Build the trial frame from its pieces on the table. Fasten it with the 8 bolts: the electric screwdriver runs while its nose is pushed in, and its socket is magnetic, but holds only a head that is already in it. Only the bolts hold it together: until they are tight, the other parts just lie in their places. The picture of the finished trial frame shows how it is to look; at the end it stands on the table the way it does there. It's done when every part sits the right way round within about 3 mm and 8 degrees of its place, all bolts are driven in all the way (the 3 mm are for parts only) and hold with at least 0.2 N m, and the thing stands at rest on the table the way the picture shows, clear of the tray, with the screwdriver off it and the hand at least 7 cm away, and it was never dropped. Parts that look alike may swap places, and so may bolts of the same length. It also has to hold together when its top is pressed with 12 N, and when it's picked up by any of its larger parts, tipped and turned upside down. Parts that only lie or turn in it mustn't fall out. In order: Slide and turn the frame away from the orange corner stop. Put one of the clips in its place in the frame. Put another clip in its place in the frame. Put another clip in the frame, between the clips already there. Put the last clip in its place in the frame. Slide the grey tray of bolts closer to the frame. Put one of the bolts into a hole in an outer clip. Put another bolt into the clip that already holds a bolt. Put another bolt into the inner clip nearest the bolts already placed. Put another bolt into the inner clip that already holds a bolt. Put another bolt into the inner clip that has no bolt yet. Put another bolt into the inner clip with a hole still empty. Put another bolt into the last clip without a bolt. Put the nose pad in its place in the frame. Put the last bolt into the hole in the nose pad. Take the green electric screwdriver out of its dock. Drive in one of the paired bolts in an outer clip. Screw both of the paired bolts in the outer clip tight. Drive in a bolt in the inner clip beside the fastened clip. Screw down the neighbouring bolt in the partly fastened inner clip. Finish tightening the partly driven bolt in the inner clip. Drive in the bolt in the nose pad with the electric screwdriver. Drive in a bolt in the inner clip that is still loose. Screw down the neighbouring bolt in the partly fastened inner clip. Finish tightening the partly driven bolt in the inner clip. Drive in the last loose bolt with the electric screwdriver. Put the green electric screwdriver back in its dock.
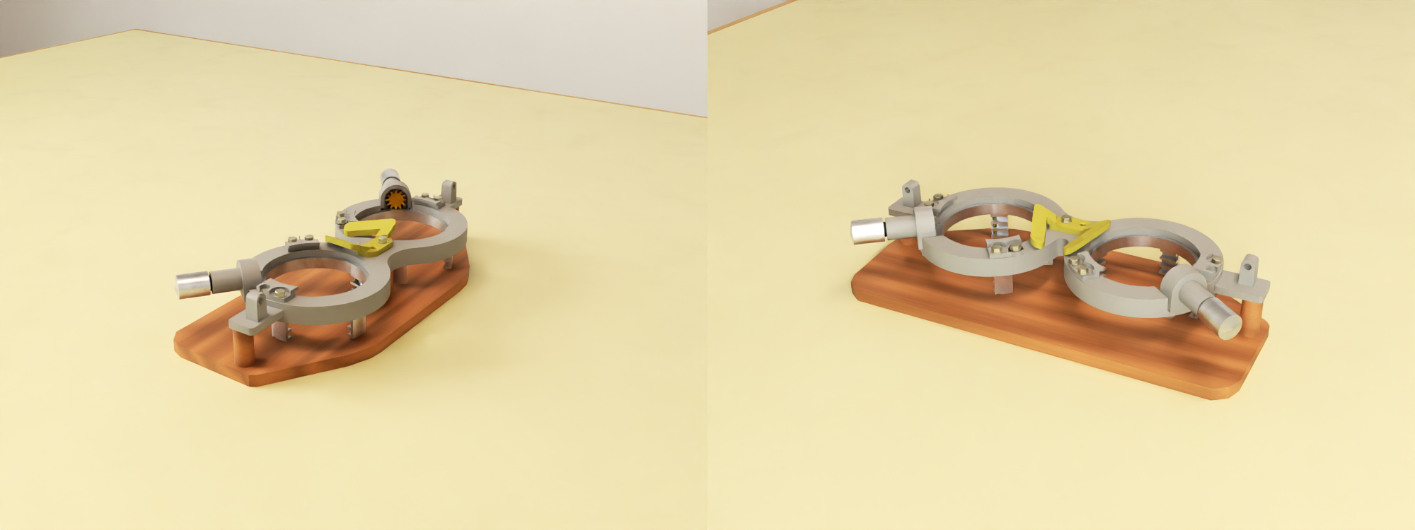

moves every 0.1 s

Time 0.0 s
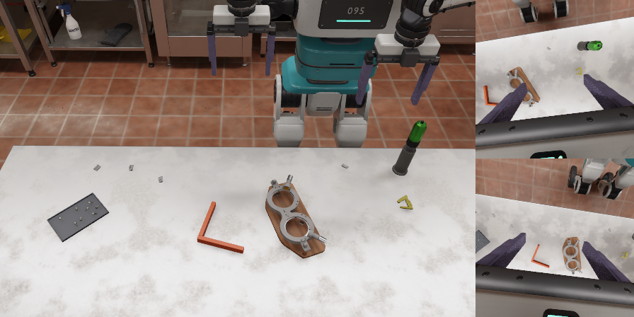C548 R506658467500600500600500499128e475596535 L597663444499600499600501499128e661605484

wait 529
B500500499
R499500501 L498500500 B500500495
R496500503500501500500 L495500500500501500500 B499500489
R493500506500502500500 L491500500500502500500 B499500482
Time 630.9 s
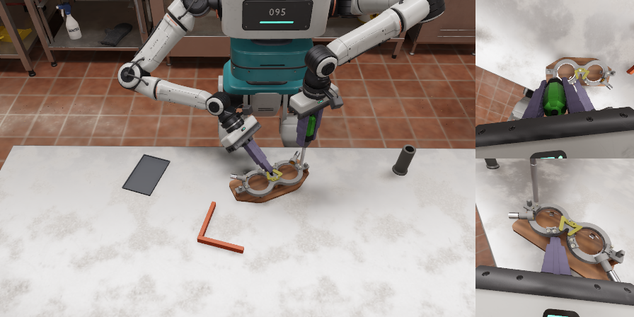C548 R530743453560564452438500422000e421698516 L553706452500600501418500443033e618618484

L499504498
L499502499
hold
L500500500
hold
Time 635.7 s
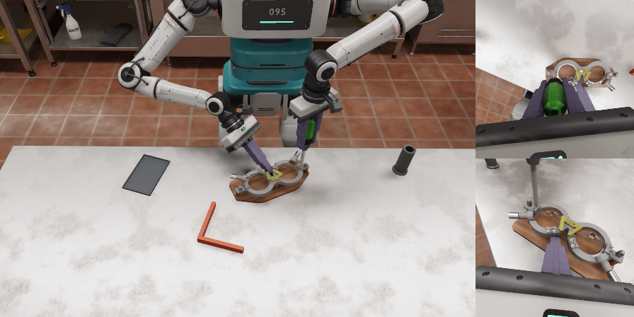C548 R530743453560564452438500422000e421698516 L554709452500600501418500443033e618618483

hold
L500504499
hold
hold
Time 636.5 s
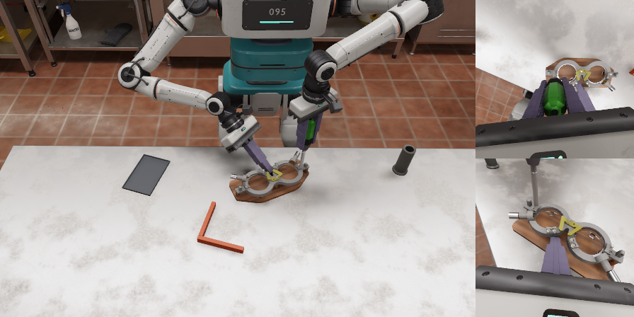C548 R530743453560564452438500422000e421698516 L554709452500600501418500443033e618618483

L500504500
hold
L501505499
hold
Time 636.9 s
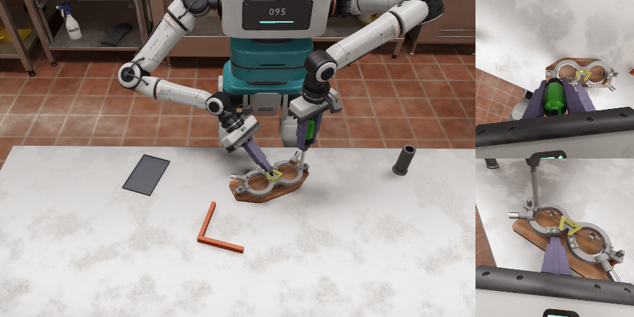C548 R530743453560564452438500422000e421698516 L554710452500600501418500443033e618618483

L500505499
L500505499
hold
L500505499
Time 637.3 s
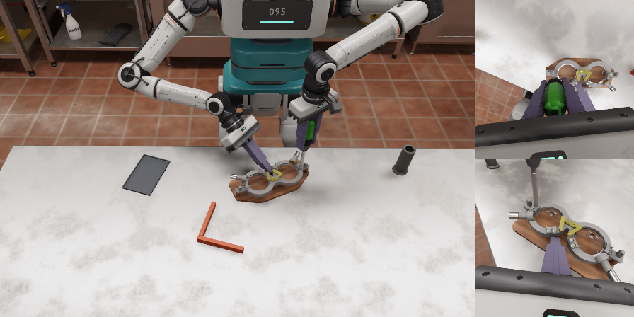C548 R530743453560564452438500422000e421698516 L554710452500600501418500443033e618619483

hold
hold
hold
hold
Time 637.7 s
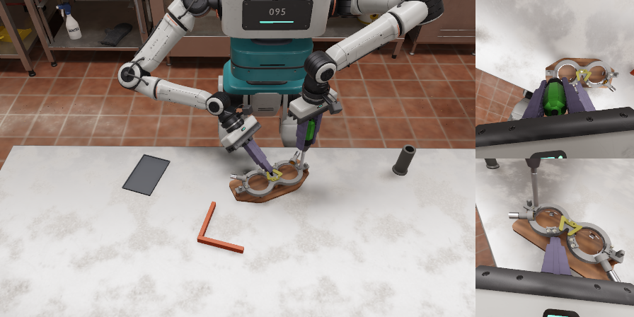C548 R530743453560564452438500422000e421698516 L554710452500600501418501443033e618619483

hold
hold
hold
hold
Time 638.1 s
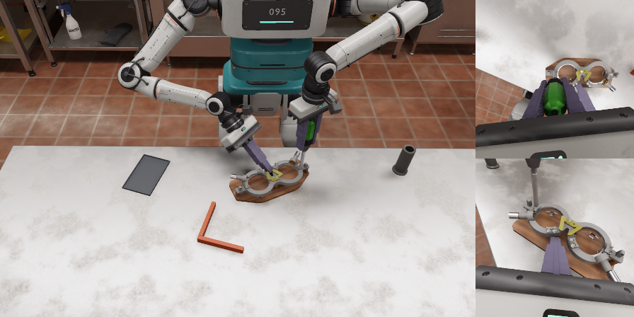C548 R530743453560564452438500422000e421698516 L554710452500600501418501443033e618619483

hold
hold
hold
hold
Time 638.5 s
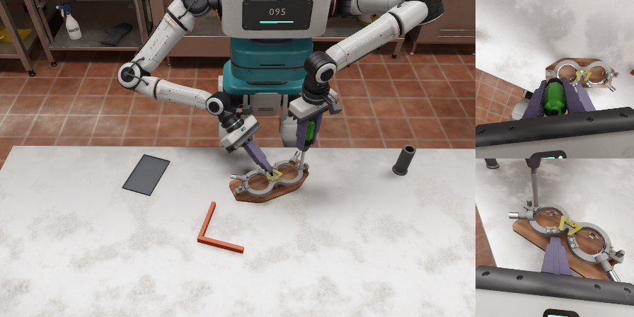C548 R530743453560564452438500422000e421698516 L554710452500600501418501443033e618619483

hold
hold
hold
hold
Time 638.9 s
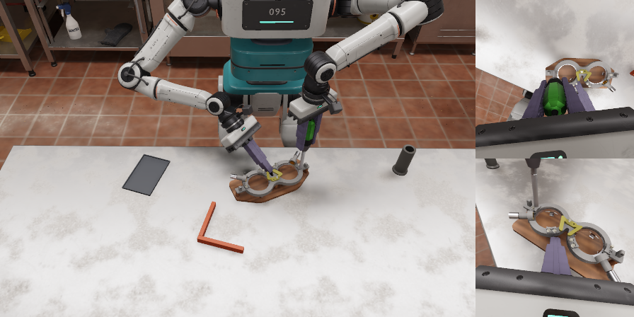C548 R530743453560564452438500422000e421698516 L554710452500600501418500443033e618619483

hold
hold
hold
hold
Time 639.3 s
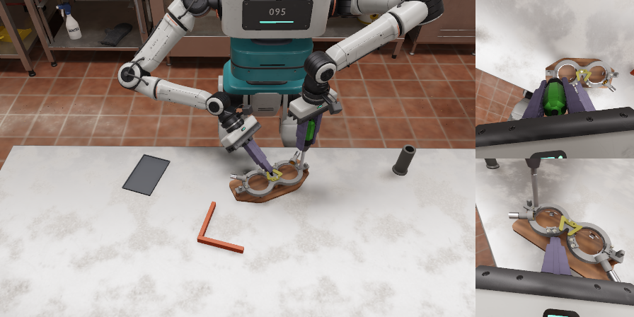C548 R530743453560564452438500422000e421698516 L554710452500600501418500443033e618619483

hold
hold
hold
hold
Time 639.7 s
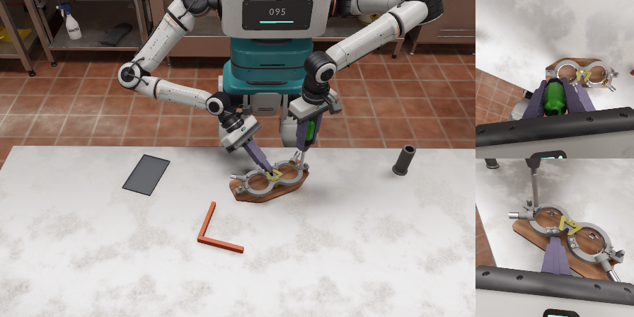C548 R530743453560564452438500422000e421698516 L554710452500600501418500443033e618619483

hold
hold
L500502499
L500499499
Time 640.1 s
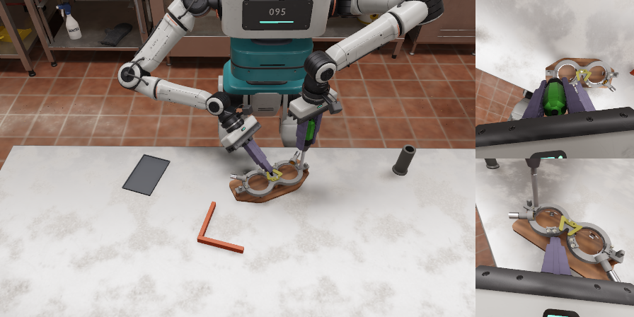C548 R530743453560564452438500422000e421698516 L554710452500600501418500443033e618619483

L500496501
L499494502
L497493505
L496495506
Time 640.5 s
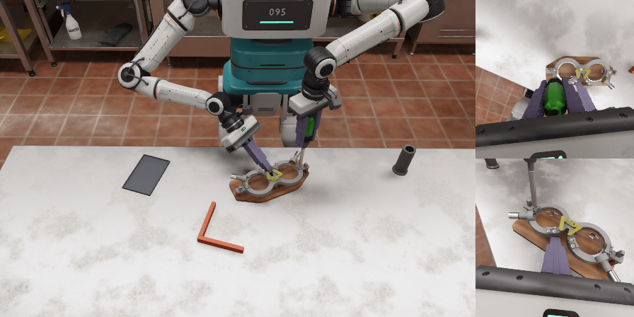C548 R530743453560564452438500422000e421698516 L553708453500600501418500443033e618617484

L498500504
L500503501
L500503500
L500503500
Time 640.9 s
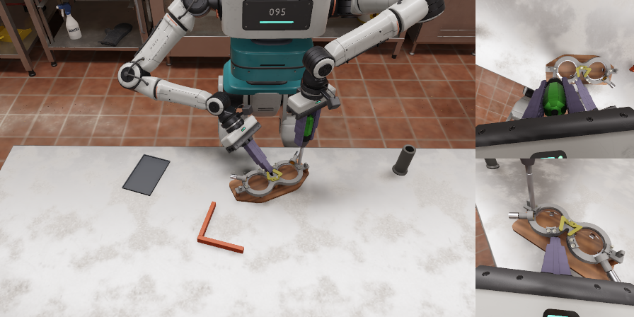C548 R530743453560564452438500422000e421698516 L552708454500600501418500443033e618617483

L500503499
L500504499
hold
L500502500
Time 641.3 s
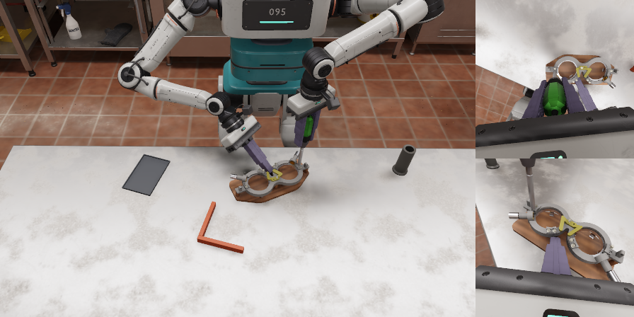C548 R530743453560564452438500422000e421698516 L552709454500600501418500443033e618618483

hold
L500503499
L500504499
hold
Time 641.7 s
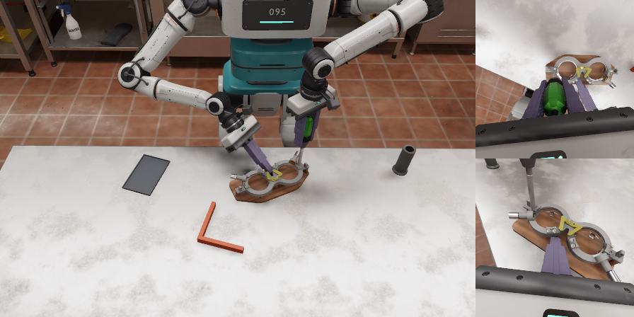C548 R530743453560564452438500422000e421698516 L552709454500600501418500443033e618618483

hold
L500504500
hold
L500504499
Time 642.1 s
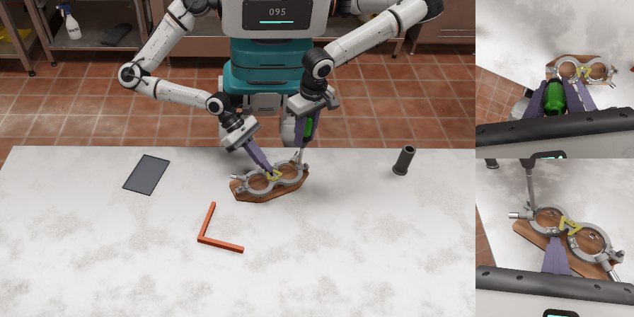C548 R530743453560564452438500422000e421698516 L552709454500600501418500443033e618618483

L500504499
hold
L500505500
L500505499
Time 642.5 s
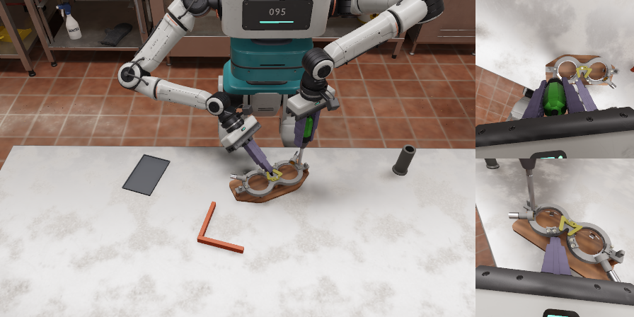C548 R530743453560564452438500422000e421698516 L552710454500600501418500443033e618618483

L500505499
L500505499
L500505499
hold
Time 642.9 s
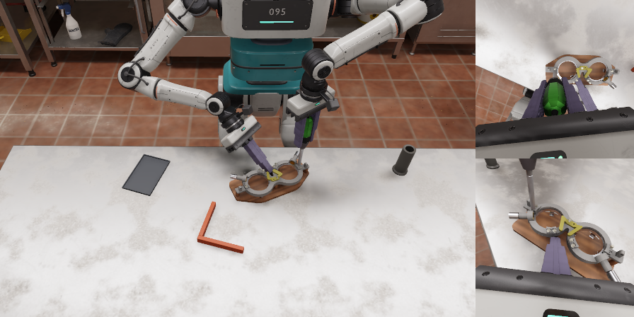C548 R530743453560564452438500422000e421698516 L552710454500600501418500443033e617618483

hold
hold
hold
hold
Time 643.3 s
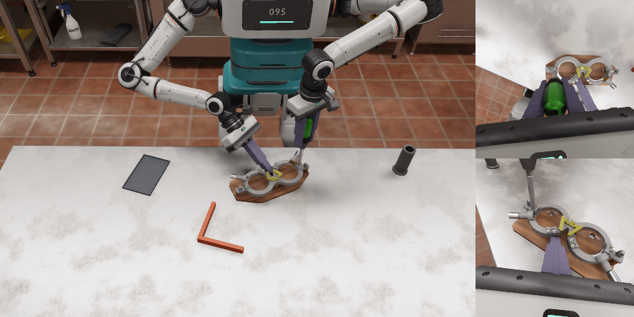C548 R530743453560564452438500422000e421698516 L552710454500600501418500443033e617618483

hold
hold
hold
hold
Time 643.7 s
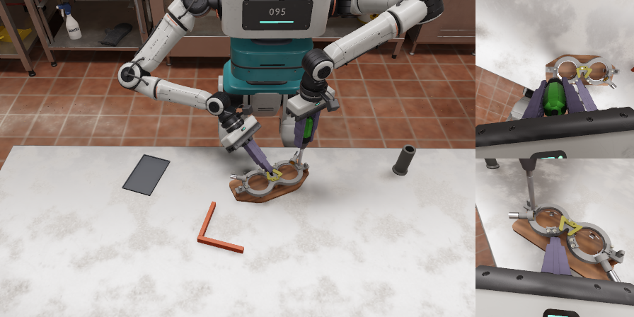C548 R530743453560564452438500422000e421698516 L552710454500600501418500443033e617618483

hold
hold
L500504499
hold
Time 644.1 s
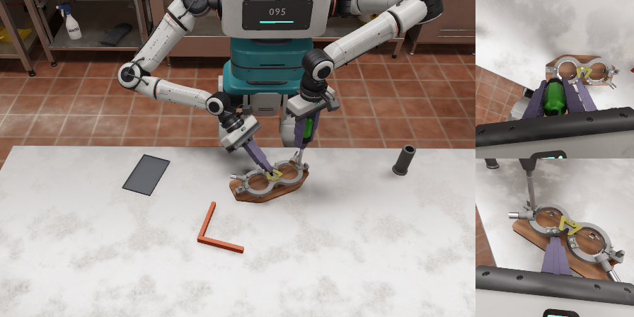C548 R530743453560564452438500422000e421698516 L552710454500600501418500443033e617618483

hold
hold
hold
hold
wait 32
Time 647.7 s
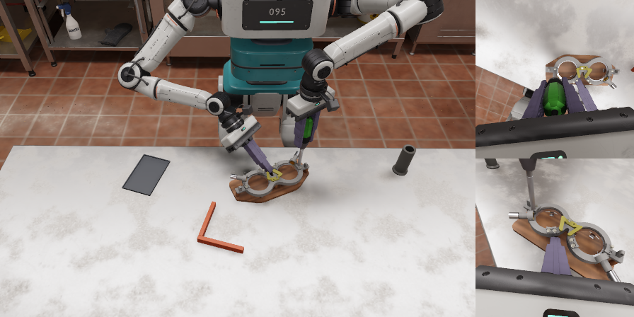C548 R530743453560564452438500422000e421698516 L552710454500600501418500443033e617618483

hold
L500502499
L500500499
L500497499
L500493499
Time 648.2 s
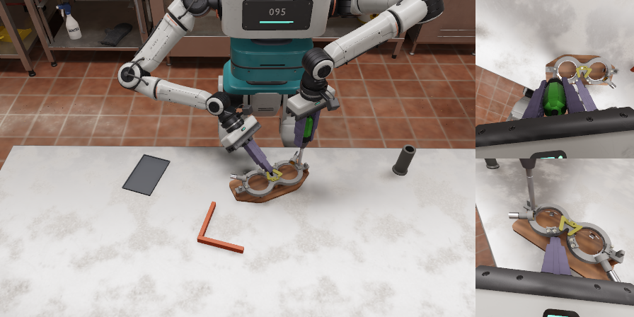C548 R530743453560564452438500422000e421698516 L552710454500600501418500443033e618618483

L498489500
L495487500
L488491500
L479494500
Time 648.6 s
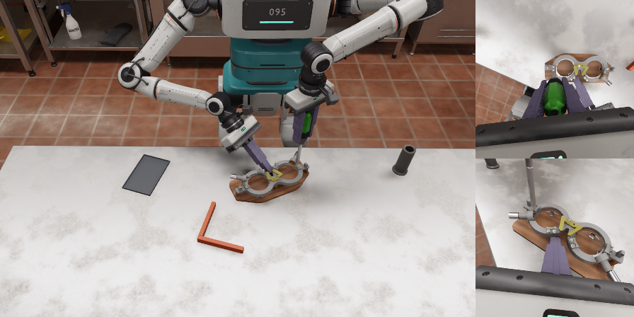C548 R530743453560564452438500422000e421698516 L550705455500600501418500443033e616616483

L473497501
L472499502
L477499501
L483499500
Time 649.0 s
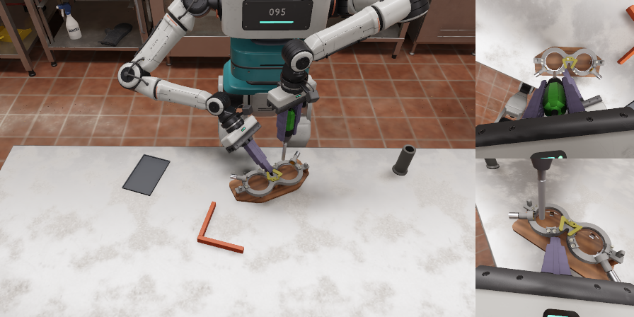C548 R530743453560564452438500422000e421698516 L539704455500600501418501443033e606616481

L491500500
L497500500
hold
hold
